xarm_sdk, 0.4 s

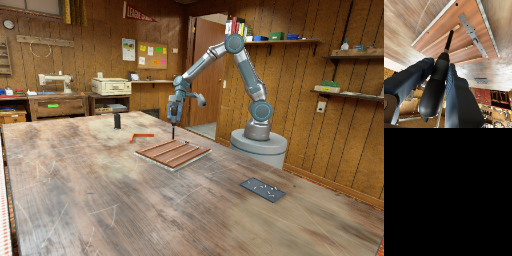R 474 -242 912, 47 49 -73, -73 68 -1, 31. Base. Camera 1193 682 1213, -64 -71 -28, -75 66 7
arm.set_servo_cartesian([473.6, -241.6, 912.1, -179.0, 43.0, -132.3])
arm.set_gripper_position(290)
base.move(0.0, 0.0, 0.0)

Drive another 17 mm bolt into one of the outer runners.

arm.set_servo_cartesian([473.6, -241.4, 908.8, -179.1, 43.1, -132.3])
arm.set_gripper_position(202)
